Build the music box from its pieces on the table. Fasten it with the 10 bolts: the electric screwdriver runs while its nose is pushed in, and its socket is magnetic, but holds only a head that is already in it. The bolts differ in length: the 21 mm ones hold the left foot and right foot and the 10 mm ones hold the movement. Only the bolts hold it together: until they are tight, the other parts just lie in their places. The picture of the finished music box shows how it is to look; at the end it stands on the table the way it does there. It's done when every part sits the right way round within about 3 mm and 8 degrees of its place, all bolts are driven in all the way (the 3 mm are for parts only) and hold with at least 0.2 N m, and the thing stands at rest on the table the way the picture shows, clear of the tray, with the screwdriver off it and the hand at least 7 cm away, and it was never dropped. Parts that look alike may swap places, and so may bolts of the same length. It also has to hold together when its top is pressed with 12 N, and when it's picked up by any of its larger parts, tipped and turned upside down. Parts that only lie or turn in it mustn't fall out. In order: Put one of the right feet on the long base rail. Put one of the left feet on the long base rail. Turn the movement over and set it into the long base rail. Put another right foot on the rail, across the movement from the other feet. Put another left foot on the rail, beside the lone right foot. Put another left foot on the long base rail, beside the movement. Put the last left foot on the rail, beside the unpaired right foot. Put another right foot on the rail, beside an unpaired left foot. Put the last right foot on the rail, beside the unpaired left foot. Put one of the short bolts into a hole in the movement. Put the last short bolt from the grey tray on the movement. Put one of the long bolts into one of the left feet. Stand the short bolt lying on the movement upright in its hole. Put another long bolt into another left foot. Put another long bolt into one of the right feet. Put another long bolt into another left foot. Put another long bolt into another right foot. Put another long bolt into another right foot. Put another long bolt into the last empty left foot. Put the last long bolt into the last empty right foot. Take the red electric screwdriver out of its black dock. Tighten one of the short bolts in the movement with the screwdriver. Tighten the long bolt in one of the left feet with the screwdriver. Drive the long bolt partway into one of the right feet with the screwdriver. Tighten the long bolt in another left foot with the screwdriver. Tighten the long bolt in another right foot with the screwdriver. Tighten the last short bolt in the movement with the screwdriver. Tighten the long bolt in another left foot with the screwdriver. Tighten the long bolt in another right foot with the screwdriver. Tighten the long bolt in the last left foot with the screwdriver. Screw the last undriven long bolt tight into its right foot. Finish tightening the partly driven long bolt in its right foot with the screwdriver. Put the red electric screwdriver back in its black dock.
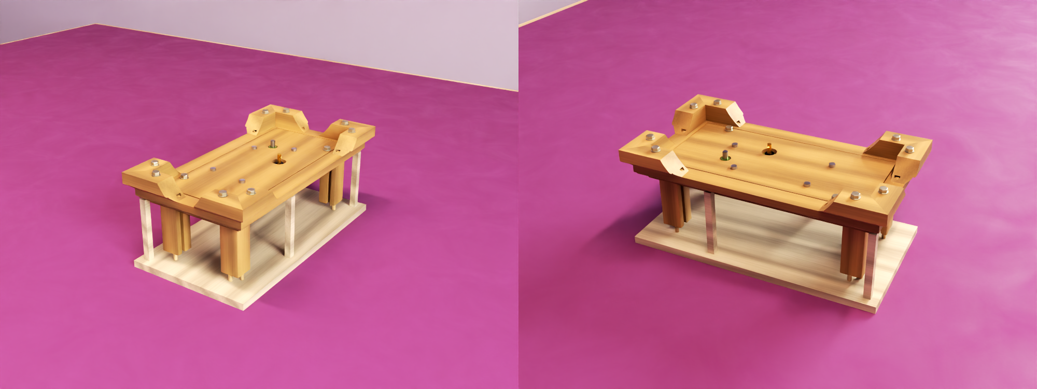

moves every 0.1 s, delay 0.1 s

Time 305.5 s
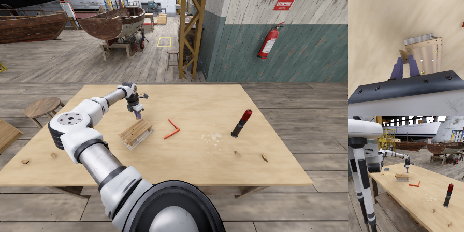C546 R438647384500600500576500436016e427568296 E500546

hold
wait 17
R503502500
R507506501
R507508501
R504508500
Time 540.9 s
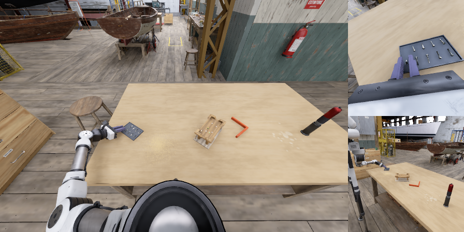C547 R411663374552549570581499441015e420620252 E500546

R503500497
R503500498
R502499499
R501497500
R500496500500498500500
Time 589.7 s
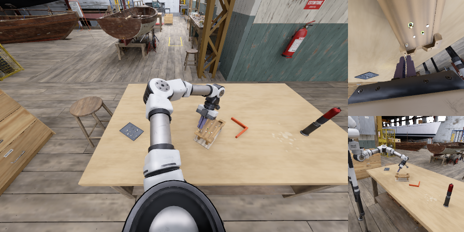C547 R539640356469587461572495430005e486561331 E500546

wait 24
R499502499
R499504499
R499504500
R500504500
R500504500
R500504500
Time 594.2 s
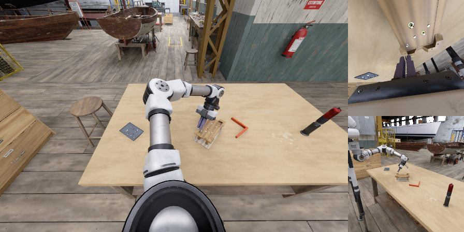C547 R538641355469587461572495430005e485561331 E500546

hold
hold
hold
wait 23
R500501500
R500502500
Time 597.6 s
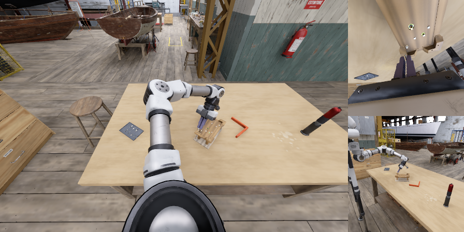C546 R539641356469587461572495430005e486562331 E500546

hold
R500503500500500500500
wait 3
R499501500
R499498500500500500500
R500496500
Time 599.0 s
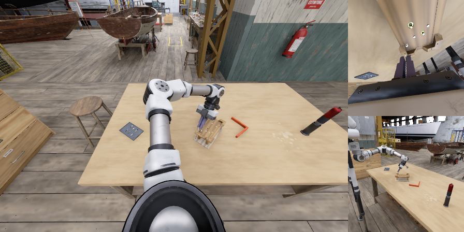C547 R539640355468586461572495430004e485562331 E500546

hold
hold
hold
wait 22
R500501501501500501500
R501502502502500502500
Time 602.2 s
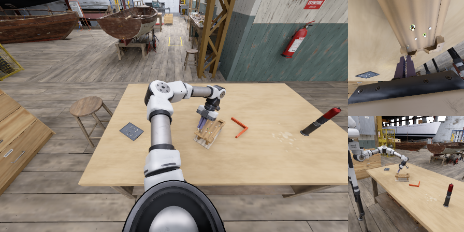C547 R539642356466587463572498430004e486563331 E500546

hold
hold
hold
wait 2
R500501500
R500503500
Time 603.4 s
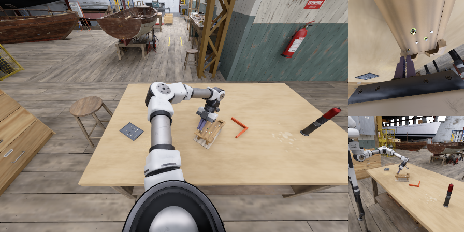C547 R539645356466587463572498430004e487565331 E500546

hold
hold
hold
hold
hold
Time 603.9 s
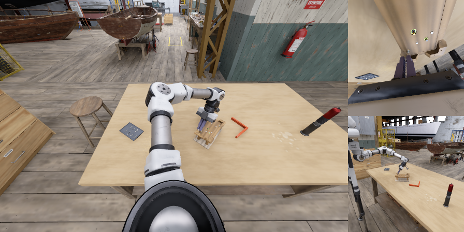C547 R539645356466587463572498430009e487565332 E500546

hold
R501500499
hold
R500498500
R500496501
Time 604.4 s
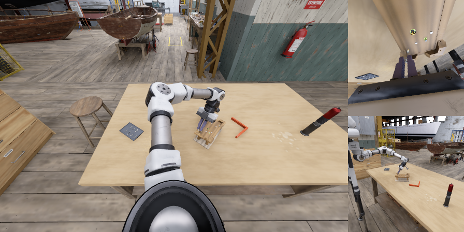C547 R539645356466587463572498430009e487565332 E500546

R500493500
R500490500500500500506
R500486501
R501485502
R501491502
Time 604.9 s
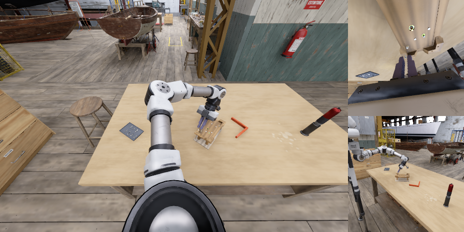C547 R539641356466587463572498430009e486563331 E500546

hold
hold
hold
hold
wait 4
Re497508501
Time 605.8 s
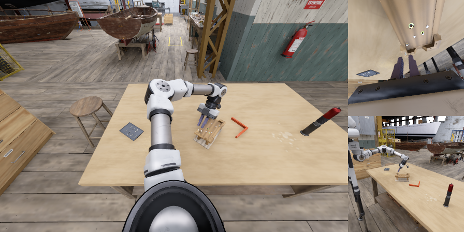C547 R540638356466587463572498430015e487562331 E500546

hold
hold
hold
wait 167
R501494500
R502484500501500499500
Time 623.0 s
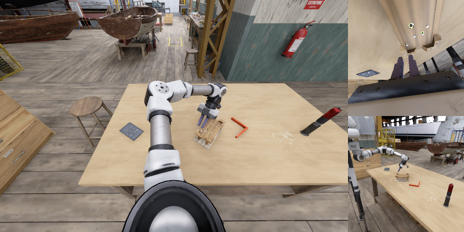C547 R540638356466587463572498430015e486564331 E500546

R505477501505500497500
R508474503510499493500
R512475504513499491500
R512478505514499490500
R514483504514498490500
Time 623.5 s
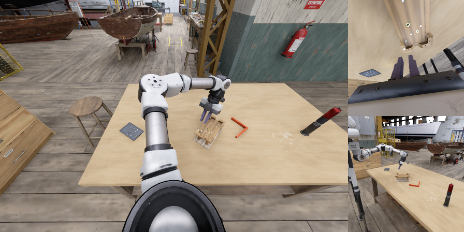C547 R543627358474593475572501431015e481555329 E500546

R514486504514498490500
R514489504514499489500
R513491505514499489500
R514492505514498489500e482504495
R514492504514498489500e482509497
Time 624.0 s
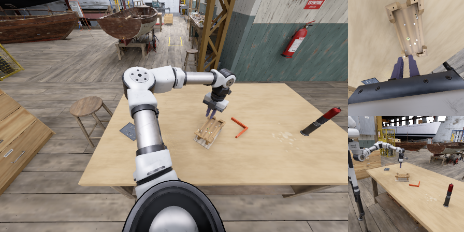C546 R551619360495600503575505434015e471549324 E500546

R514492504514498489500
R514492505514498489500
R515492505514499489500
R514493505514499489500
R515493505514499489500
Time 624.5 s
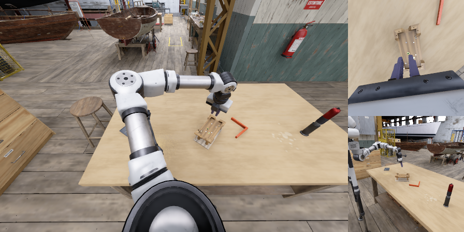C546 R558616362513596526578506438015e464550321 E500546

R515493504513498489500
R515494504513499488500
R514495504514499488500
R513495504514499488500
R513495503513499488500
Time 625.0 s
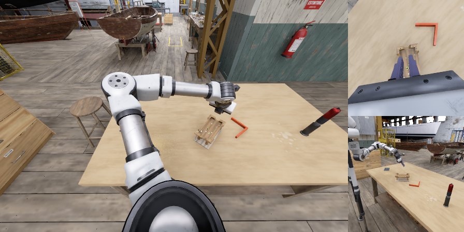C547 R566612365531581549581505441015e460551319 E500546

R513496503513499488500
R513496503514499488500
R512496503513499489500
R511497502512499490500
R508498501509500492500
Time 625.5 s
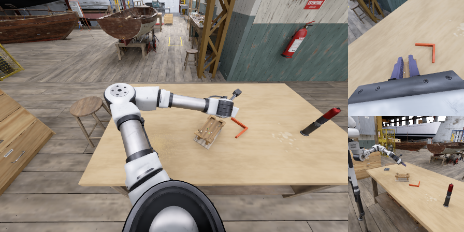C547 R573610366545559567582501443015e457561321 E500546

hold
hold
hold
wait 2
R500501500
R500505500
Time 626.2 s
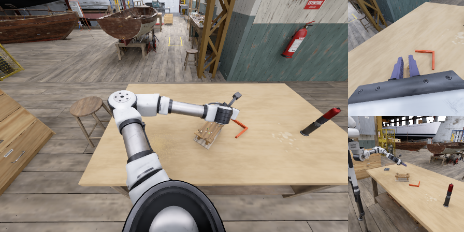C547 R575610367549550571582500443015e457567322 E500546

R500512500
R500519500
R500525500e501524499
R500529500
R500532500e501532498
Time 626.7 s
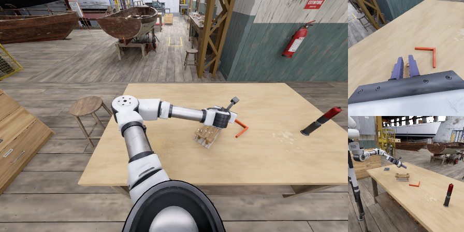C547 R575618367549550571583500443015e457575323 E500546

R500532500e501533497
R500533500e501534497
R500529500
R500525499
R500522499e501522498
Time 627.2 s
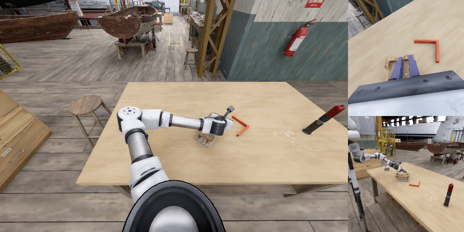C546 R575632367549550571582500443015e457588322 E500546

R500513501
hold
hold
hold
hold
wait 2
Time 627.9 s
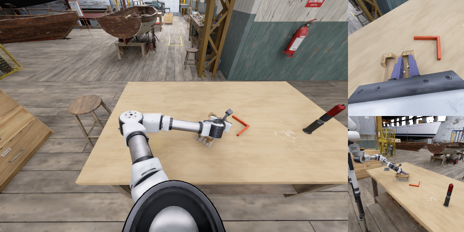C547 R575634367549550571582500443015e457591322 E500546

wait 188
R500499500
Re500504501
hold
Re499507502
hold
Re499508502
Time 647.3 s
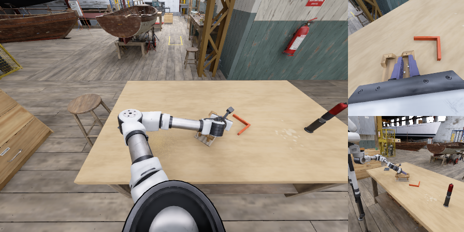C547 R575630367549550571583500444015e457588322 E500546

hold
Re500508502
Re500507502
R500501500e500509502
hold
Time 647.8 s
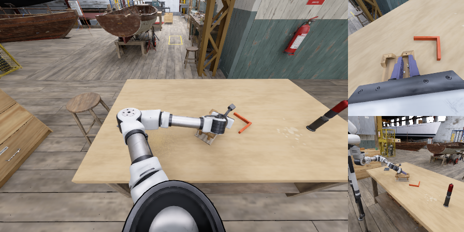C546 R575626367549550571583500444015e456587322 E500546

R500501500e499508501
hold
R500501499
hold
hold
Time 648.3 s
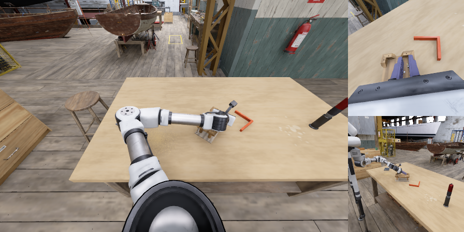C547 R575621367549550571583500443015e456585322 E500546

hold
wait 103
R500501500500500500496
R500505500
R499510501
R499513501500500500506
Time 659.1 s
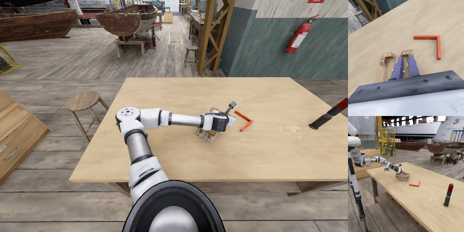C547 R575623367549550571582500443015e456586322 E500546

R499512501
R500511500
R500509500
R500506500
R500503500500500500489
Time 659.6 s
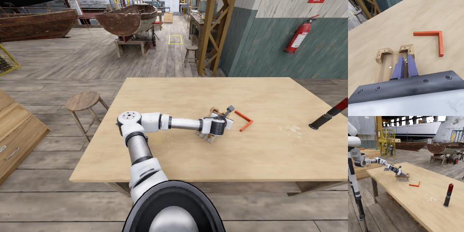C547 R575629367549550571582500443011e456591321 E500546

hold
hold
hold
hold
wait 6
Re504583476
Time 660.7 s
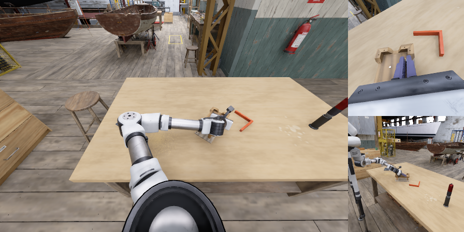C547 R575629367549550571582500443006e456591321 E500546

hold
hold
hold
hold
R500501500
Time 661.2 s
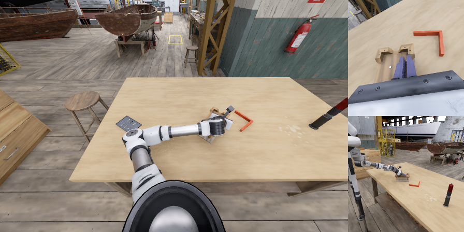C546 R575629367549550571582500443006e457612315 E500546

hold
R500498500499499500500
R501491500497498499500
R501486500494498498500
R500487501489496496500
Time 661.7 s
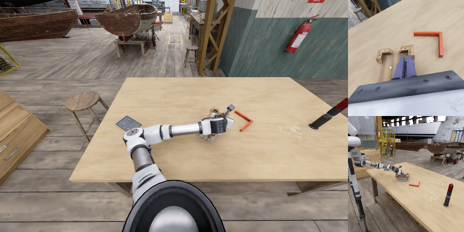C547 R575627367548552571583497445006e458612316 E500546

R498491502485494495500
R499494501484494495500
R500495501484493496500
R500496501484492496500e509494507
R500497502484492496500
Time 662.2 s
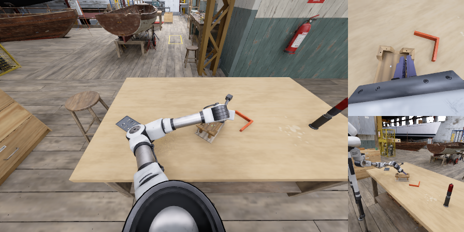C547 R575623367546566560588477458006e461609319 E500546

R500497502485492497500
R501498501485492497500
R500498501485492497500
R500498501485491498500
R500499501485491498500
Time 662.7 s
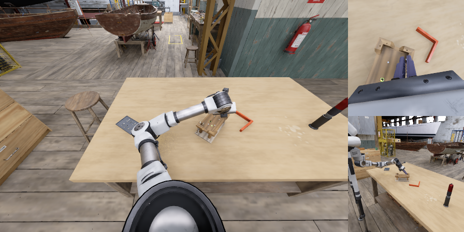C547 R574622368542578545591462481006e467608322 E500546

R501500501485491498500
R501500501485490499500
R501500501485490500500
R500500501486490500500
R499500501486489500500
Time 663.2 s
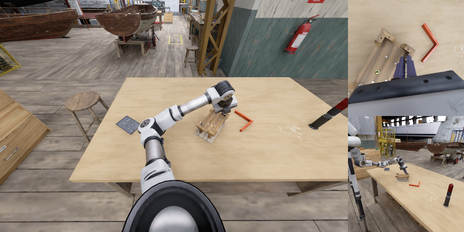C547 R575621369537589527591459511006e475605326 E500546

R499501501486489500500
R500501501486489501500
R500501501486490502500
R499501501486489502500
R499502500486489502500
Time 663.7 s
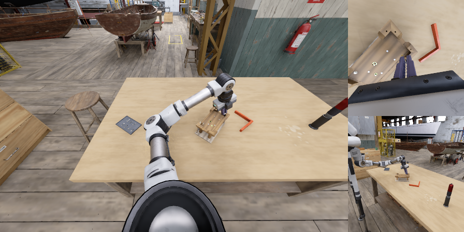C547 R575622369531594512587467537006e480603328 E500546

R499502500487489503500
R500503500487489503500
R499503500487489504500e509489504
R499504500487489504500e506483505
R499505500488489504500e505482505
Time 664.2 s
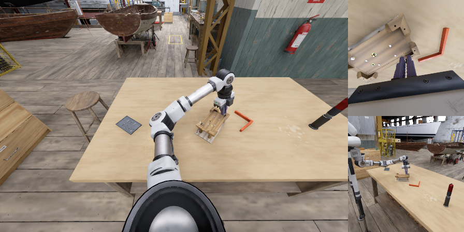C547 R574623369525597494578484560006e486600330 E500546

R499507500489490504500e505486504
R499508500492492504500
R500505500496496502500
hold
hold
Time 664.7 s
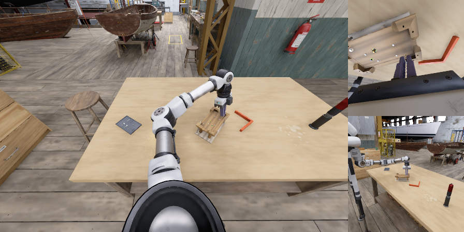C547 R574626369521596483570498572006e489594331 E500546

hold
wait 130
R500501500
R500502501
R500504502
R500507501
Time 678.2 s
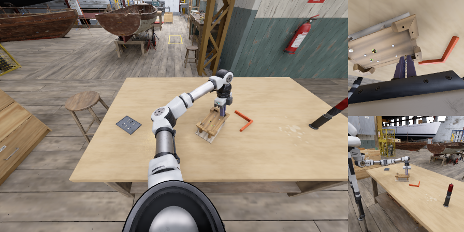C547 R574627369521596483570497572006e489594331 E500546

R500508500
R499507500
R500505500
R500504500
R500503500
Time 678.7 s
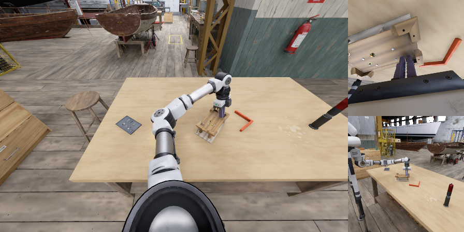C547 R574630369521596483570497572006e488596331 E500546

hold
hold
R500500500
hold
Re496487502
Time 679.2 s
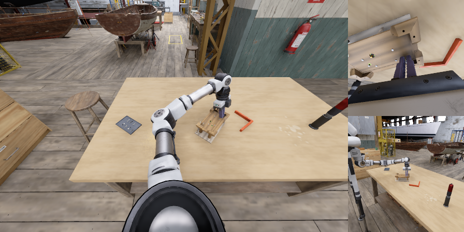C547 R574631369521596483570497572006e488596331 E500546

hold
R500499500500500500514
R500500500499500500506
hold
hold
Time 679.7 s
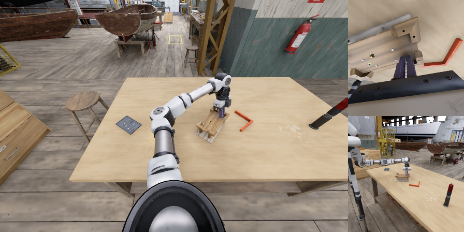C547 R574631369521596482570498572006e487593331 E500546

hold
hold
hold
R500499500
R500496500
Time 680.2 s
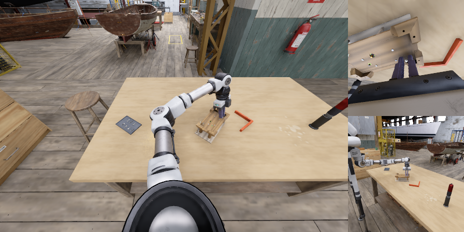C547 R574630369521596482570498572012e488593331 E500546

R500493500
R500490500500500500503
R499486501
R498485502
R499491501
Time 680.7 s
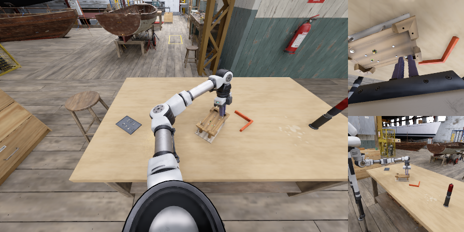C547 R573625370521596482570498572012e488590332 E500546

hold
R500500500
hold
hold
hold
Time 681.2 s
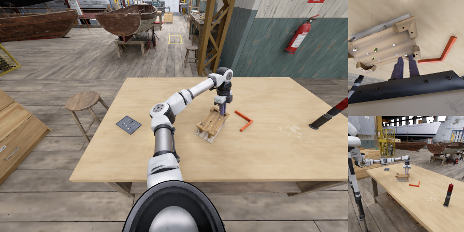C547 R573624370521596482570498572015e488589332 E500546

hold
hold
hold
Re494483501
hold
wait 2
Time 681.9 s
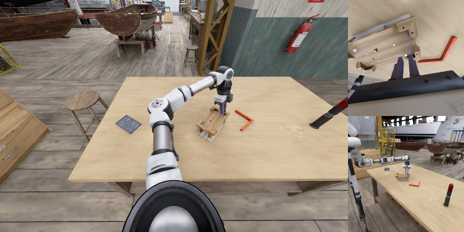C546 R573622370521596482570498572015e486583332 E500546

hold
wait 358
R494494500499498501500
R486486500498496503500
R474484499496493506500
R465488497493489509500
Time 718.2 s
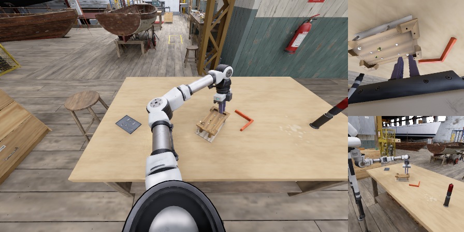C547 R570620370520596481568500574015e485582332 E500546

R458493497493487510500e479480495
R455495498493487511500e476473494
R453496498493487512500e477468492
R452498498494487512500e479469490
R450498499495487512500e480471488
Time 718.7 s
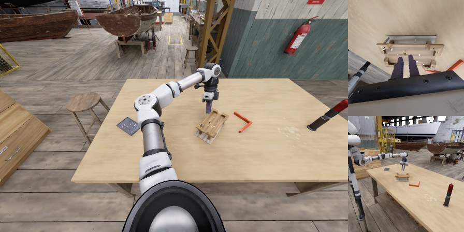C546 R546618369506596472545523586015e471570328 E500546

R449496499495487512500e482468487
R448497499495487513500
R448500500495487513500
R448502500496487513500
R447501499497487514500
